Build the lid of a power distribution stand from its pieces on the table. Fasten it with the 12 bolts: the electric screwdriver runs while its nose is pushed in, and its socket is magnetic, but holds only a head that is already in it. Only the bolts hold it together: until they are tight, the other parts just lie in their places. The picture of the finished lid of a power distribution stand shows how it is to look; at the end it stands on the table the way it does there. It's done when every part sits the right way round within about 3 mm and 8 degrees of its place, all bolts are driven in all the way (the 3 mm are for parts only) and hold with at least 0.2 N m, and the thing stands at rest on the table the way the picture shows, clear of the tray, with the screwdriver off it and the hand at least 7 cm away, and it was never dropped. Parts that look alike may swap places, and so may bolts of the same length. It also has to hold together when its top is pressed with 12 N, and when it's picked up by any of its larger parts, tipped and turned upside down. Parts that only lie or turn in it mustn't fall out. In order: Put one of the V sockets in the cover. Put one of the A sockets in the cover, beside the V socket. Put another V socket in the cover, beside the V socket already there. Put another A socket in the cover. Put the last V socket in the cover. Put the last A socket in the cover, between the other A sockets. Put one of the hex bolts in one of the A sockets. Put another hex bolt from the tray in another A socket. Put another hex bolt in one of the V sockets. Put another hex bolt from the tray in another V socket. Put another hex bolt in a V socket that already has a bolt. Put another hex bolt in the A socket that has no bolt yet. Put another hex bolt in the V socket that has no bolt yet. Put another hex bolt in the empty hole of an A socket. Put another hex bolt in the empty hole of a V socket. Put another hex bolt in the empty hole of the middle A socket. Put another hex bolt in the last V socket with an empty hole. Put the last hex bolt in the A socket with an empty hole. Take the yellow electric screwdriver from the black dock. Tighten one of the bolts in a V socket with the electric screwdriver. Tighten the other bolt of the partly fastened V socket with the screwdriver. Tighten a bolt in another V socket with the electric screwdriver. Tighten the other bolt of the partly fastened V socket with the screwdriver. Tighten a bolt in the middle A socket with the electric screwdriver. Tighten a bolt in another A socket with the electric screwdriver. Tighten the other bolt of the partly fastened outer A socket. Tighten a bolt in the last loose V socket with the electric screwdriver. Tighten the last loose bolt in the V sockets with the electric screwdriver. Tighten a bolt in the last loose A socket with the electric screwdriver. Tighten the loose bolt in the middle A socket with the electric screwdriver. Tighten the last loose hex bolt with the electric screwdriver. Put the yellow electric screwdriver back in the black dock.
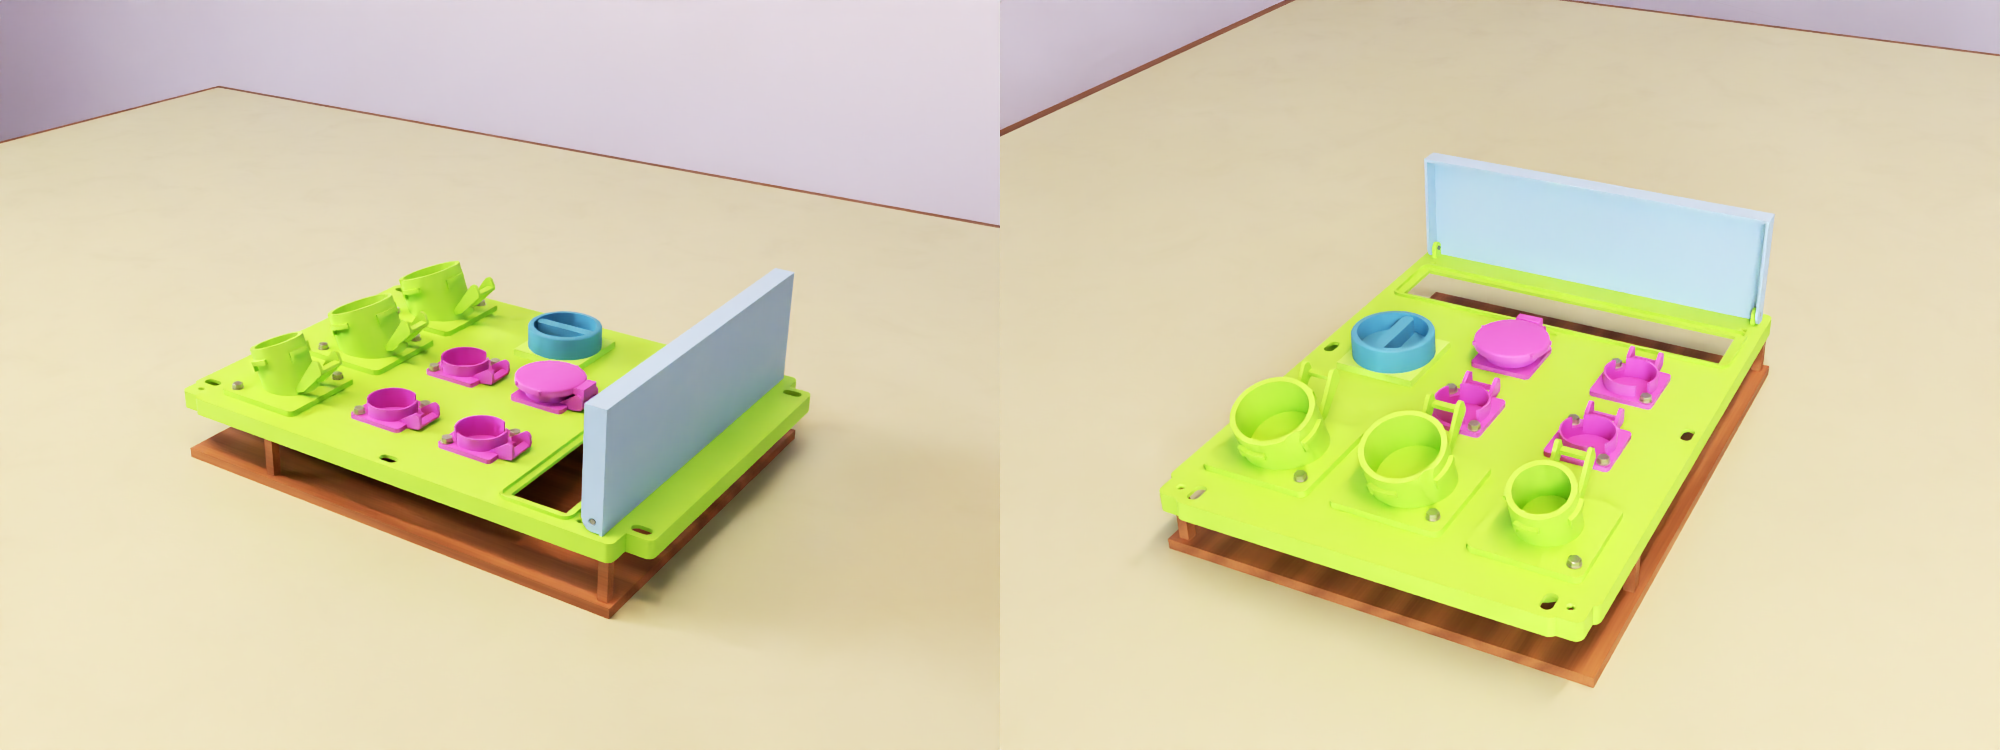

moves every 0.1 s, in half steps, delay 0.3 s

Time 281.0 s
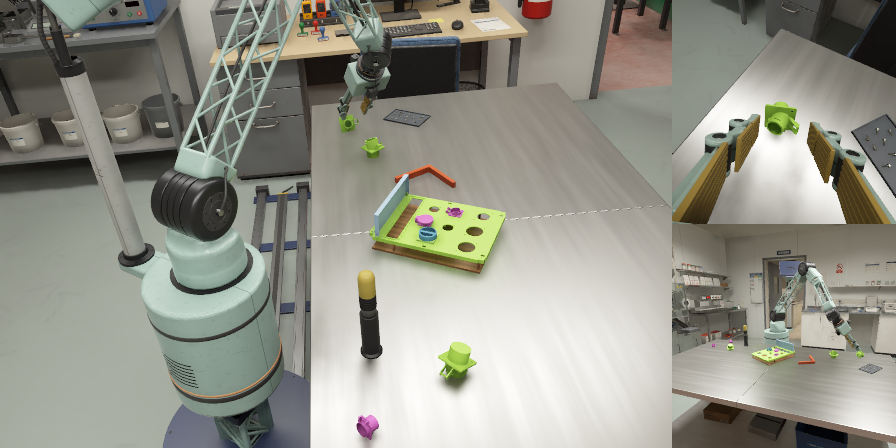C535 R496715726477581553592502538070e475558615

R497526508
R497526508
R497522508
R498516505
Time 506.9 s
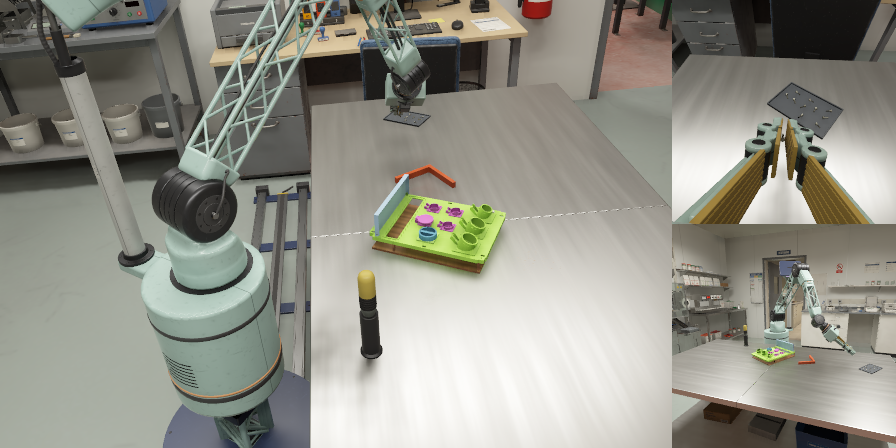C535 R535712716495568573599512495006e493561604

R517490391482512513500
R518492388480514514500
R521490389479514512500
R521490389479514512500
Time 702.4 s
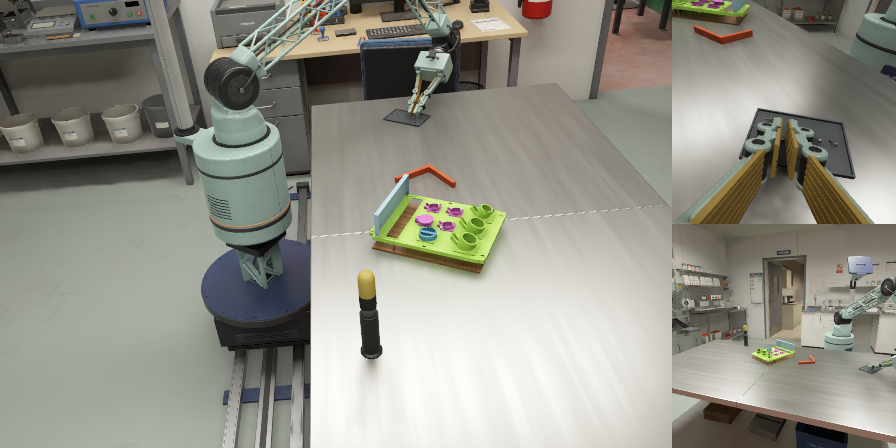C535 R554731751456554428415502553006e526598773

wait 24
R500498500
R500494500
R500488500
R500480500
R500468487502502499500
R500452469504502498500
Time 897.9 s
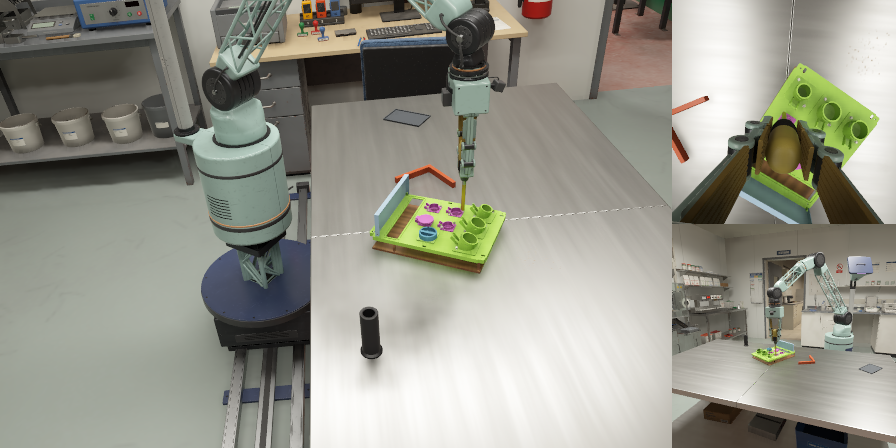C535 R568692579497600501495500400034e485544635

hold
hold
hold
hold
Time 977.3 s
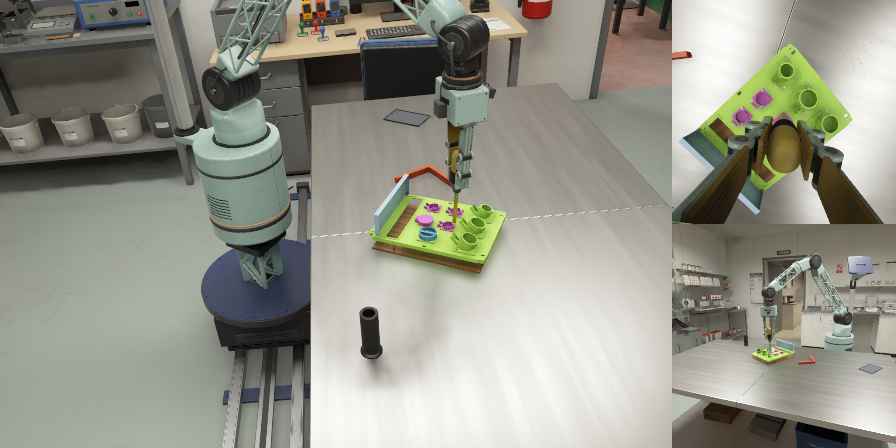C535 R561691564497600499521500402034e482546627

R561484523
R545502518
R522516509
R508520503
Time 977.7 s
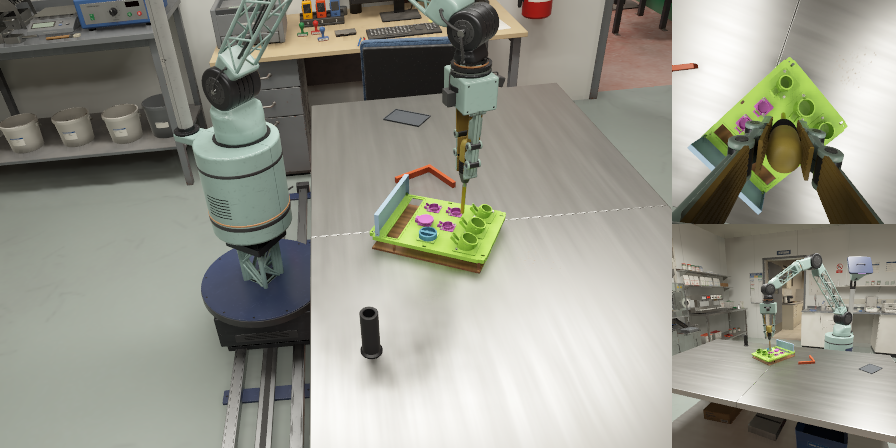C535 R568685566497600500521500402034e485546630

R502516499
R503514501
R501510502
R501508502
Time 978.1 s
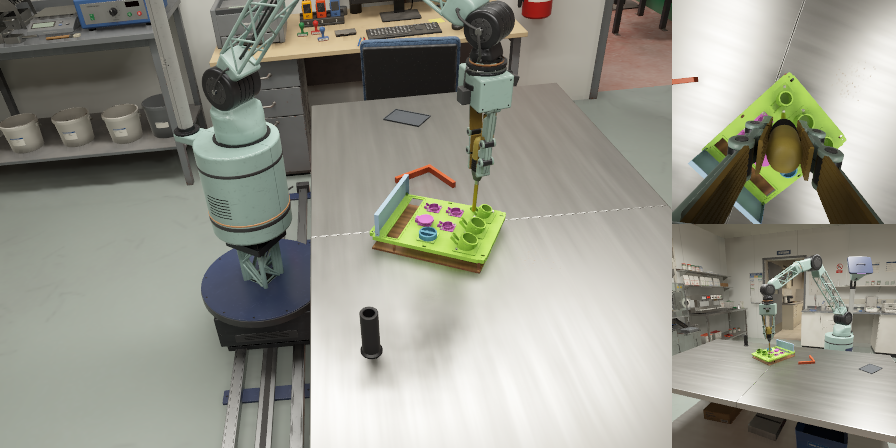C535 R574687569496600499521500402034e489549630

R500504500
R500502500
R498502501
R498502501
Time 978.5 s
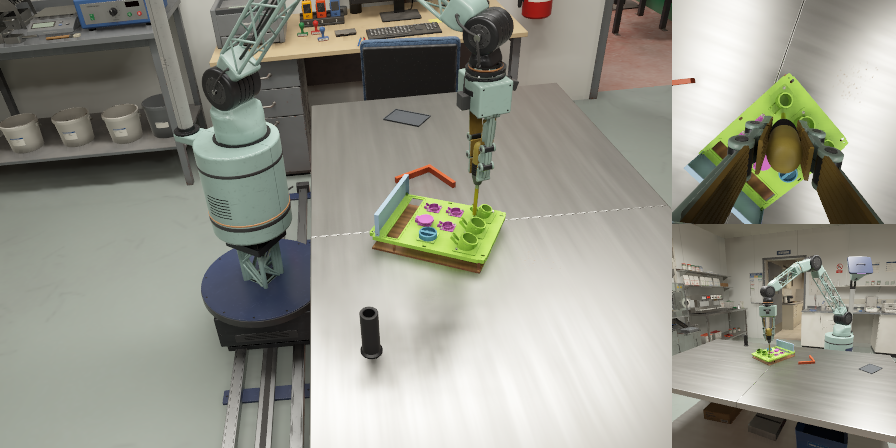C535 R575690569497600499521500402034e490550630

R500502500
hold
R500500500
hold
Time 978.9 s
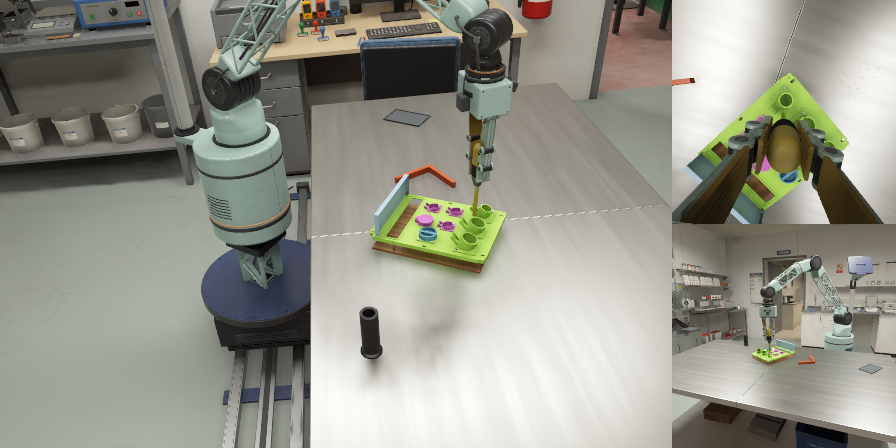C535 R574691569497600499521500402034e490550629

R500500500
hold
R500502500
hold
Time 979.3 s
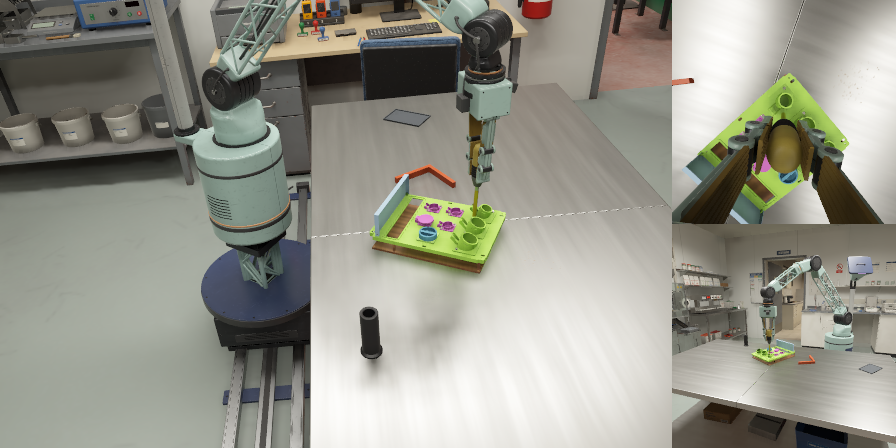C535 R574691569497600499521500402034e490550629

hold
R500498500
hold
R500498500
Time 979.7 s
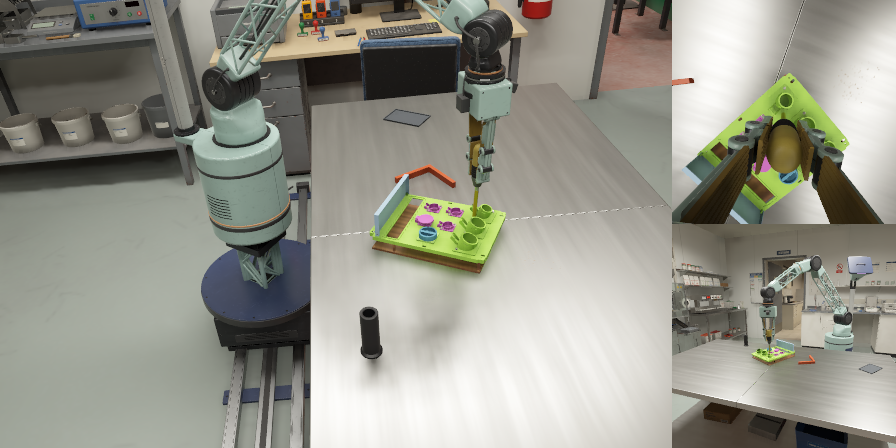C535 R574691569497600499521500402034e490550629

R500502500
R500504500
R500508500
R500512500
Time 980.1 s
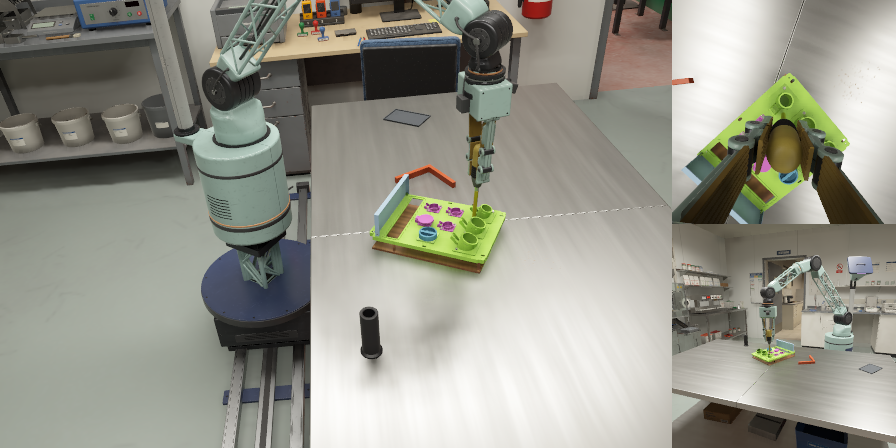C535 R574691569497600499521500402034e491550629

R501512502
R501510502
R500510500
hold
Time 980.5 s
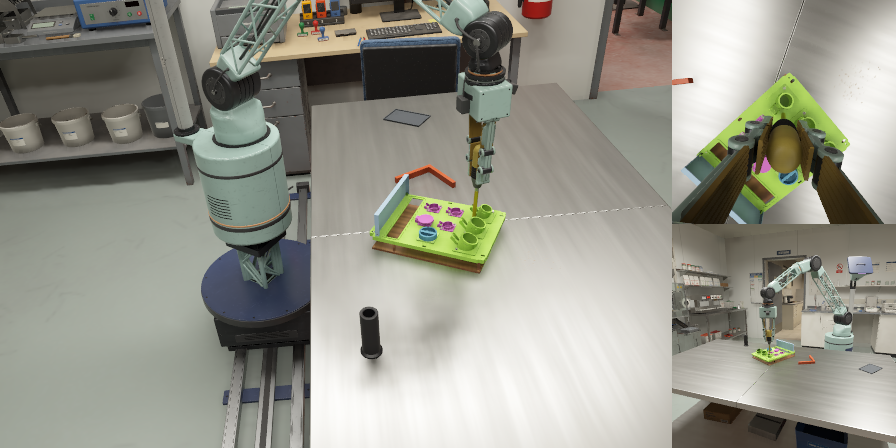C535 R574692569497600499521500402034e491551629

hold
R498510501
hold
hold
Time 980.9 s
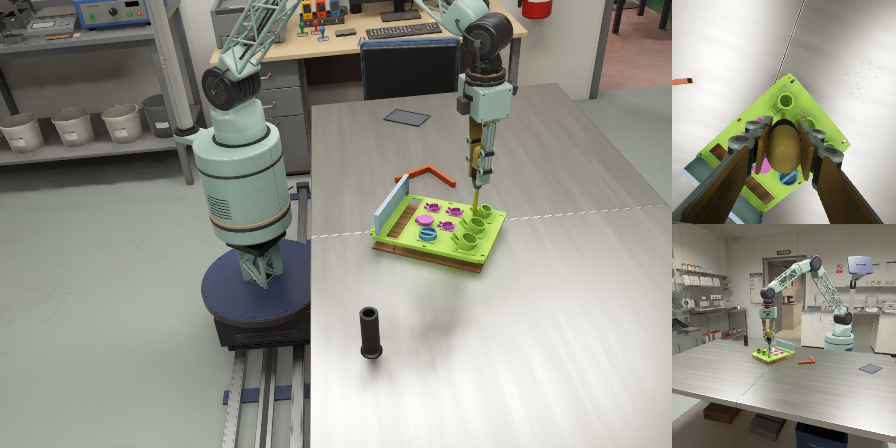C535 R575693569497600499521500402034e491551629

hold
R499508498
hold
hold
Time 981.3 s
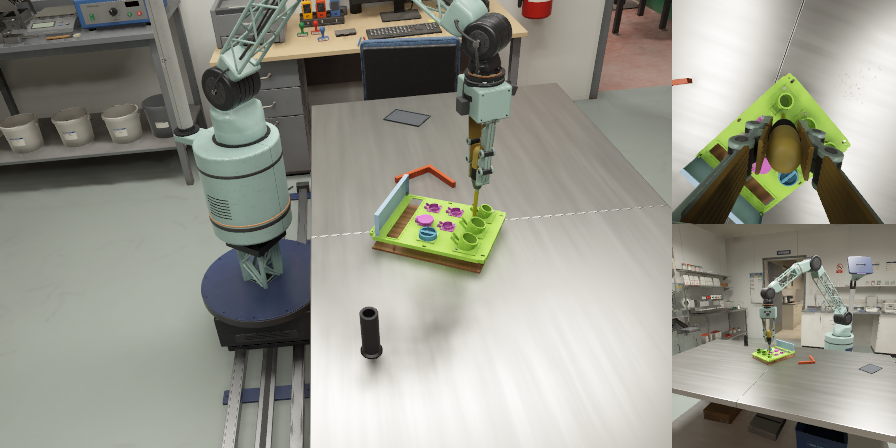C535 R574693569497600499521500402034e491551629

hold
R500510500
hold
R499510503
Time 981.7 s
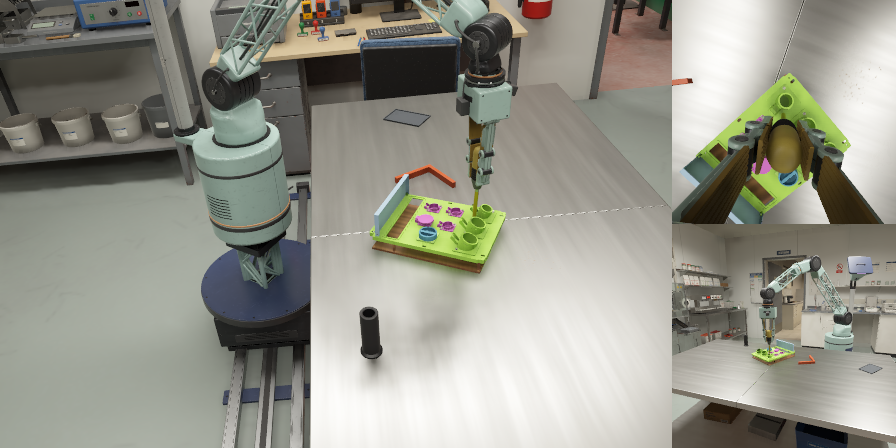C535 R574693569497600500521501402034e491551629

hold
hold
hold
hold
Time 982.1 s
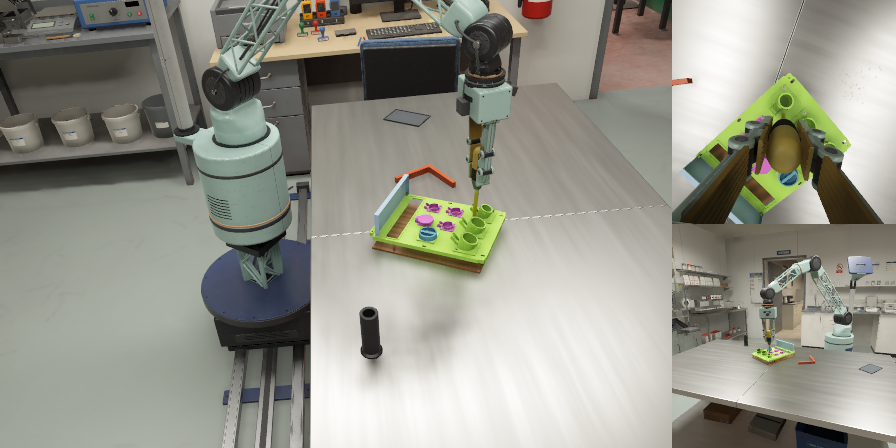C535 R574693569497600500521500402034e491551629

hold
R500508500
hold
hold
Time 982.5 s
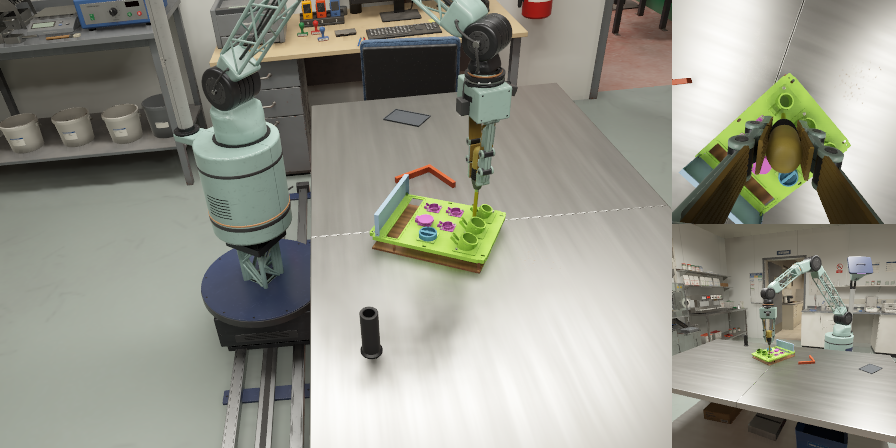C535 R574693569497600499521500402034e491551629

hold
hold
hold
hold
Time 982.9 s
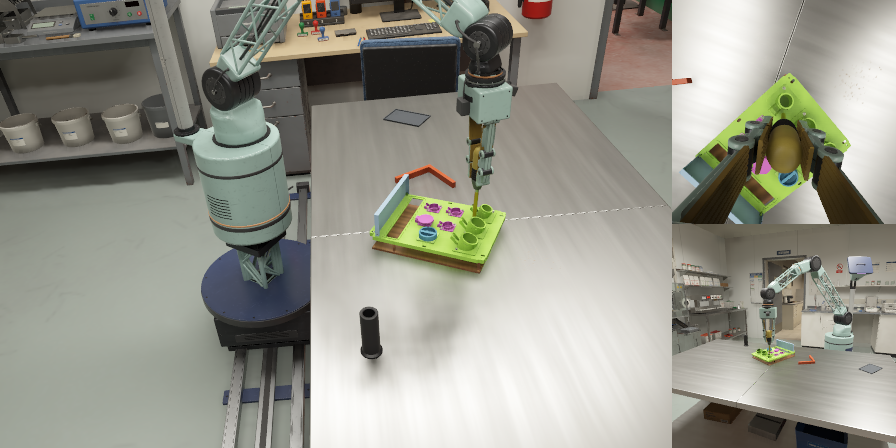C535 R574693569497600499521500402034e491551629

hold
hold
hold
hold
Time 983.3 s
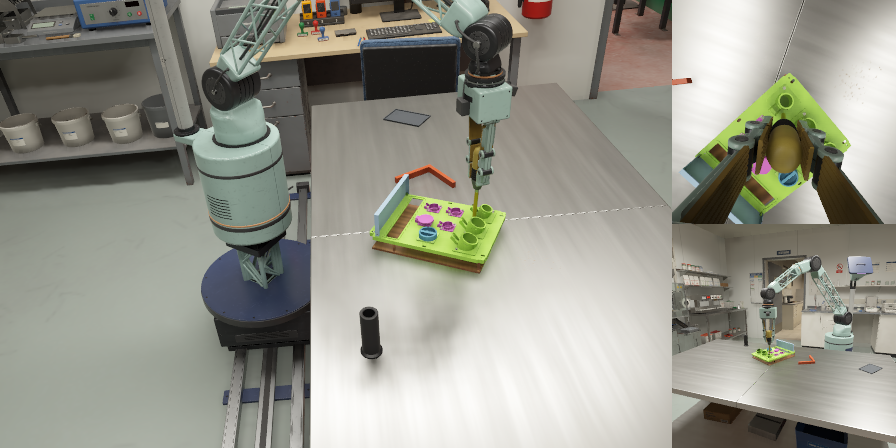C535 R574693569497600499521500402034e491551629

hold
hold
hold
hold
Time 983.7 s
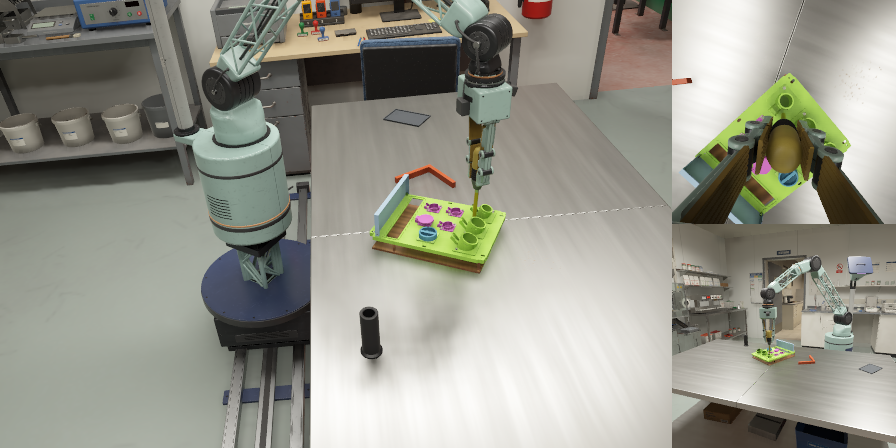C535 R574693569497600499521500402034e491551629

hold
hold
hold
hold
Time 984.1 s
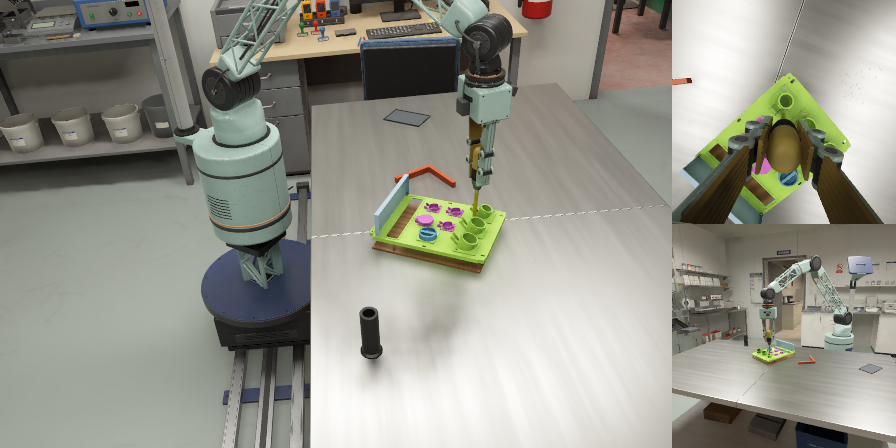C535 R574693569497600499521500402034e491551629

hold
hold
hold
hold
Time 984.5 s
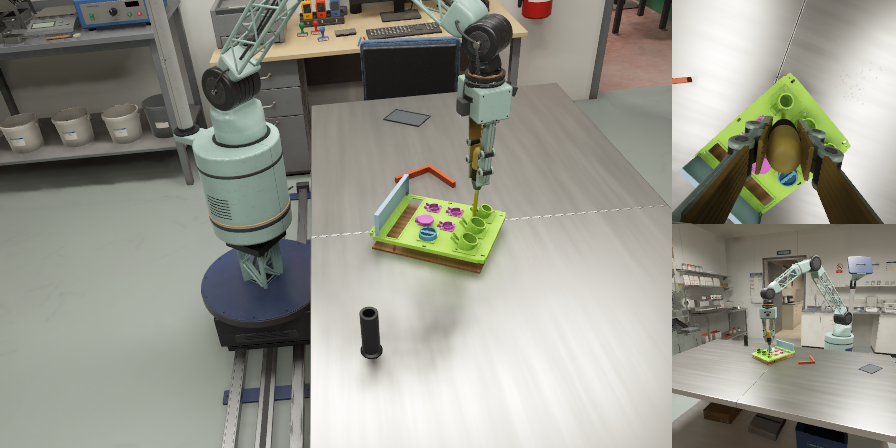C535 R574693569497600499522500402034e491551629

R500504500
R500500500
R498498501500498500500
R498498501500492500500
R500498500500490500500
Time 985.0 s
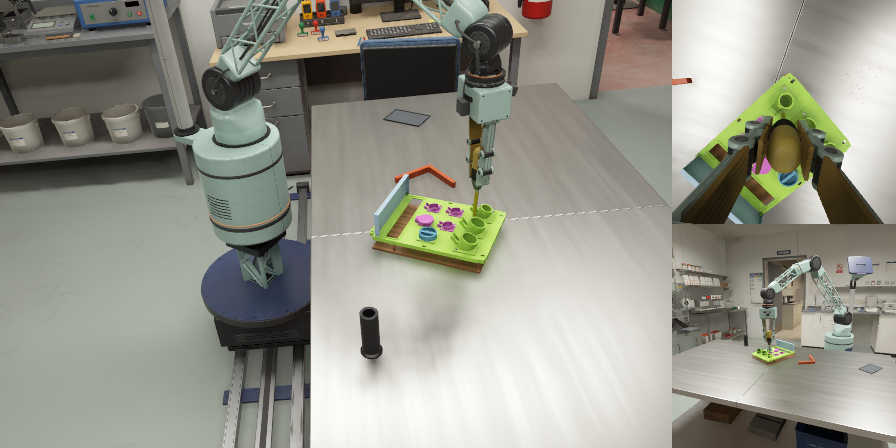C535 R575693569497600499522500402034e491551629

R500496500
R500494500
R498490501
R500488500
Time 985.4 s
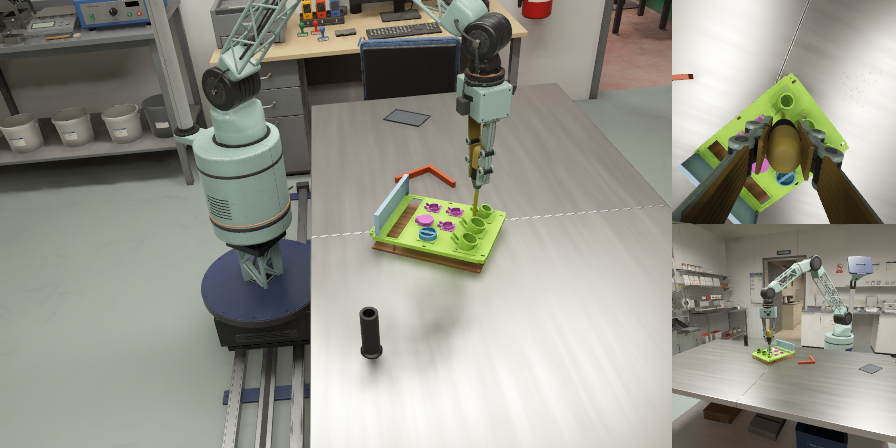C535 R574693569497600499526500403034e491550629

hold
hold
R500500500
hold
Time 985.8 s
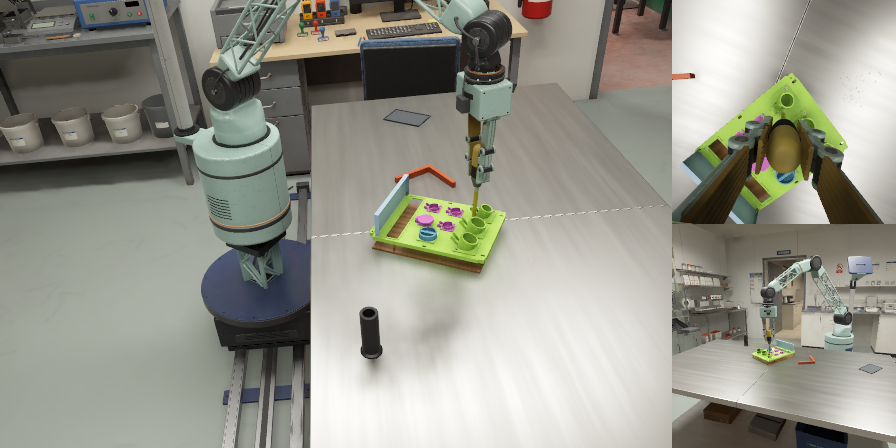C535 R574691569497600499526500403034e490550629

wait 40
R500496500
R499492498
R501480497
R503462492
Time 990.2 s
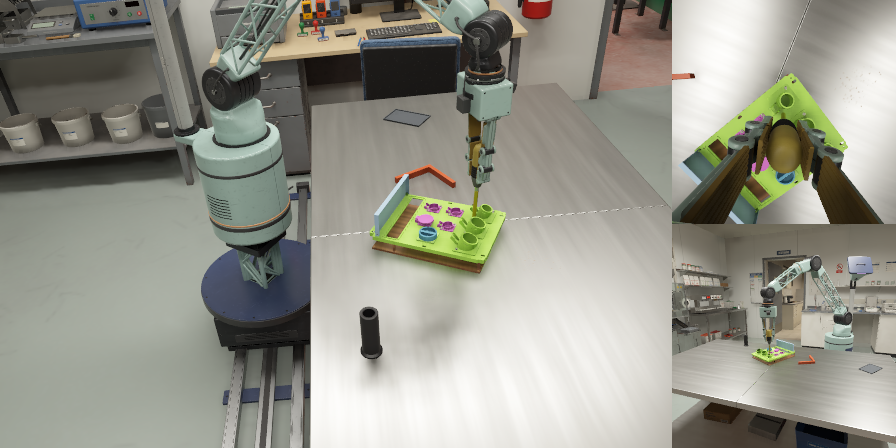C535 R574691569497600499526500404034e490550629

R515450481
R533448463
R540474455
R529516463
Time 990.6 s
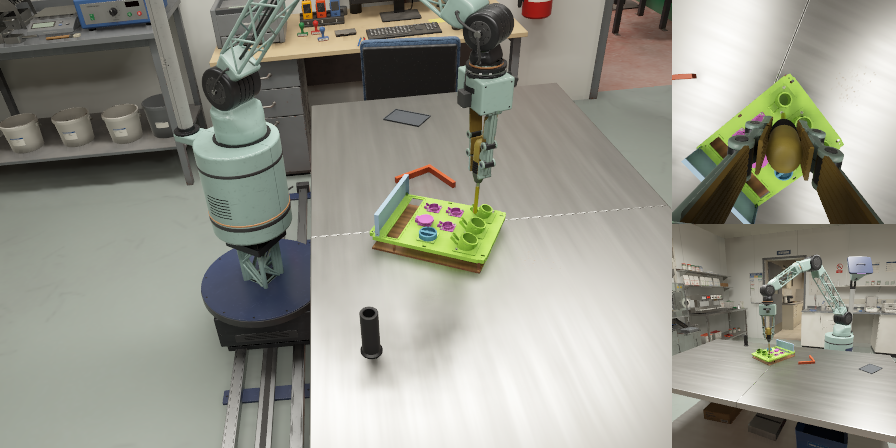C535 R575686568497600499526500404034e490549630

R511540477
R497536490
R492518497
R493512499
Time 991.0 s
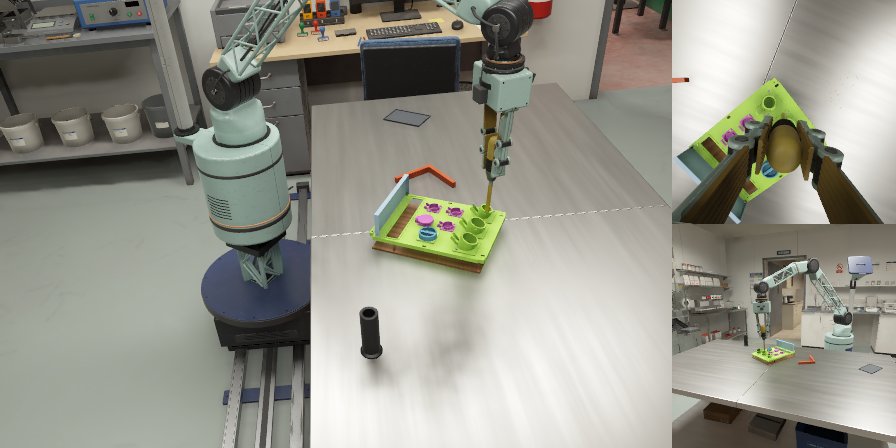C535 R581684560496600500526502404034e494555625

R495508498
R496506497
R497504499
R497504499
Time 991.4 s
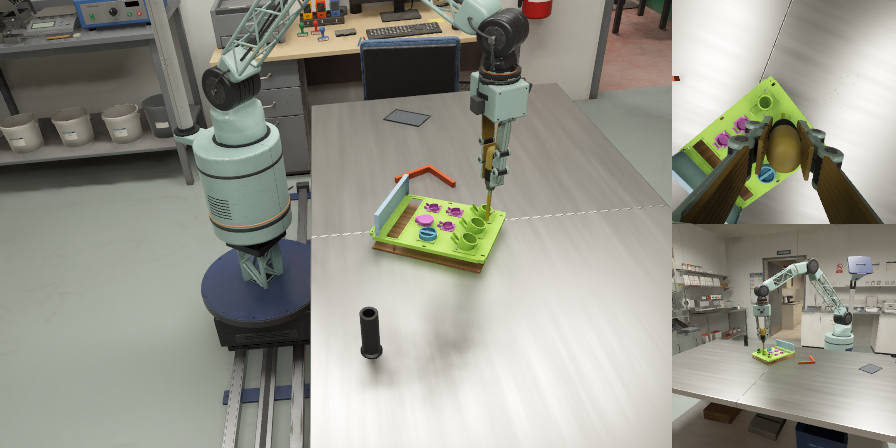C535 R580688559497600499526500404034e494556624

R497504499
R497504499
R499502498
R500502500
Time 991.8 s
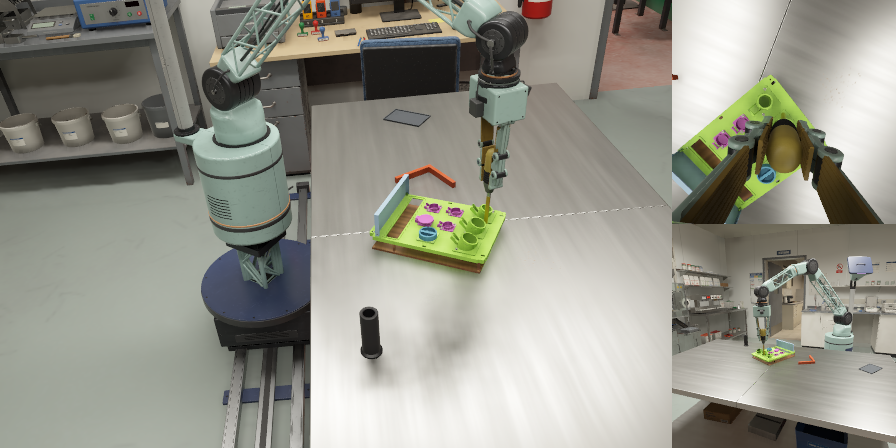C535 R580690559497600499526500404034e494556623

R500502500
hold
hold
R498498501
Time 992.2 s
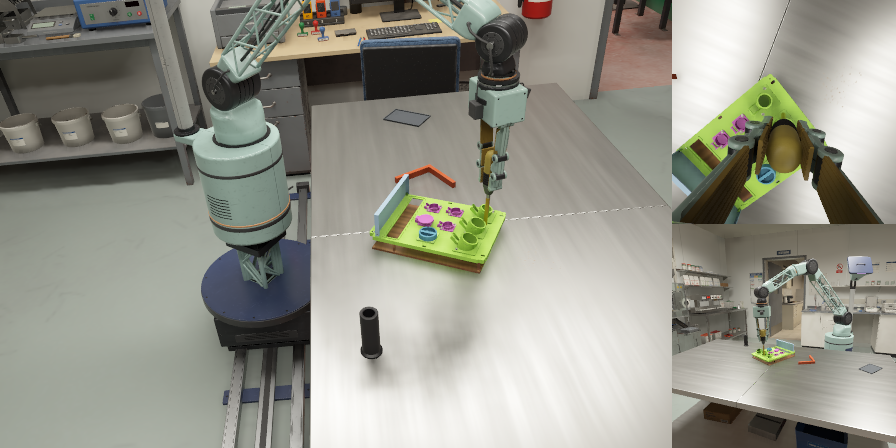C535 R579691559497600499526500404034e494557623

hold
hold
hold
hold
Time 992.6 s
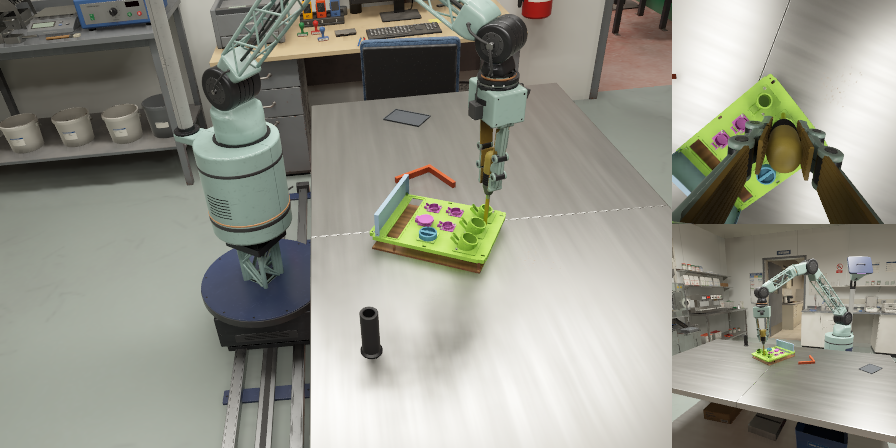C535 R579691559497600499526500404034e494557623

hold
R500500500
R500502500
R500504500
